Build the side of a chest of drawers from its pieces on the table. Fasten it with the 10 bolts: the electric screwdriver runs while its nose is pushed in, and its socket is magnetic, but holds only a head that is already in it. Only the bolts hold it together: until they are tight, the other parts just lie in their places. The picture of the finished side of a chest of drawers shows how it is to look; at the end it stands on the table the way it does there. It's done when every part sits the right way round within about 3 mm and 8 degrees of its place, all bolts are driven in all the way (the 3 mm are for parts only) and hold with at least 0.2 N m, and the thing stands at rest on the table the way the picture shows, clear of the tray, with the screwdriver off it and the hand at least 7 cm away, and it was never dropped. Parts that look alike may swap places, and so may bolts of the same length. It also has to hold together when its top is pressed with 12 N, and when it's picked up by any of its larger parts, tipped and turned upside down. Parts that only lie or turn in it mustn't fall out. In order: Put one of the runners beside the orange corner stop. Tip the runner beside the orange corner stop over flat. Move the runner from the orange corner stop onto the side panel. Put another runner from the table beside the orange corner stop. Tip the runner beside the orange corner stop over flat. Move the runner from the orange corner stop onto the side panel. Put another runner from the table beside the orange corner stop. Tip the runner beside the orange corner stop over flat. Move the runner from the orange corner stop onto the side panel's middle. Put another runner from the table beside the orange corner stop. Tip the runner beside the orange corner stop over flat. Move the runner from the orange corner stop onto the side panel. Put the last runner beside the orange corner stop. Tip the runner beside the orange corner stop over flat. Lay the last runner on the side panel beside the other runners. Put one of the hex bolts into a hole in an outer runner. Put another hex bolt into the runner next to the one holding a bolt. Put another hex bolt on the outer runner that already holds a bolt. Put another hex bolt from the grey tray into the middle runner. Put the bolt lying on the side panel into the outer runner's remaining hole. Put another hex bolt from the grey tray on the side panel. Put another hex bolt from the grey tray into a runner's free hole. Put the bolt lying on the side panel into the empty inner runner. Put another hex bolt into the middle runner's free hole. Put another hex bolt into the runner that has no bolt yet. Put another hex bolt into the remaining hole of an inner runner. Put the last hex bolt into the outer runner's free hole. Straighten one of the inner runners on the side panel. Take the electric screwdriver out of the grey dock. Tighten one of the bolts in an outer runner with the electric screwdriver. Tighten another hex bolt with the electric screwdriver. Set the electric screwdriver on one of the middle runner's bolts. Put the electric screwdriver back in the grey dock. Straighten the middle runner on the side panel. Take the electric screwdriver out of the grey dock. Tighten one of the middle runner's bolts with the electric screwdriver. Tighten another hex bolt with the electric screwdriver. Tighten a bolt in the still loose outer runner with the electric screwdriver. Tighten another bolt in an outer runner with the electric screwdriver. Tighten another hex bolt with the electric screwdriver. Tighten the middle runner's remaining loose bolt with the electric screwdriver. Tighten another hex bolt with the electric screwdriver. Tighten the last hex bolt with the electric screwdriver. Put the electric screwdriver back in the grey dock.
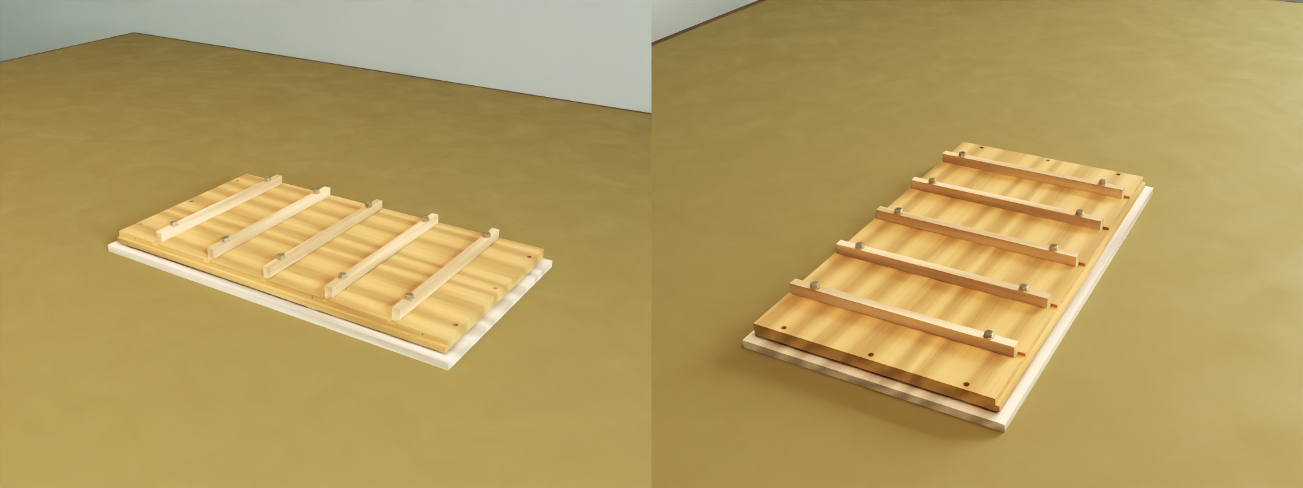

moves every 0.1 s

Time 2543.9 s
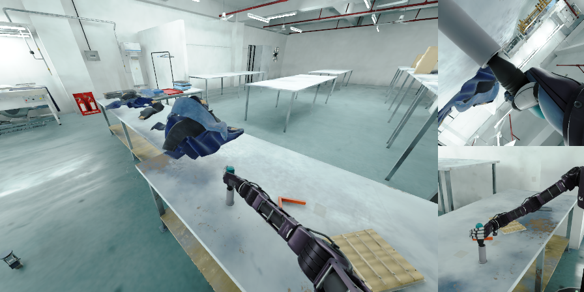C531 R514623396509503600401507508000t514538601i518544603m504539601r491540600l477553592e562606292 E500530

R500501499
hold
hold
R501499500
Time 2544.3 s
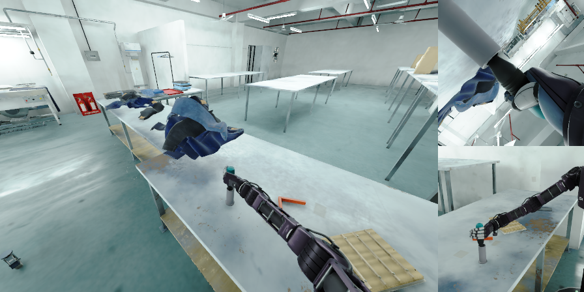C531 R514623396509503600401507508000t514538601i517544603m504539601r491540600l477553592e562607292 E500530

R502499500
R502499499
R500498498
hold
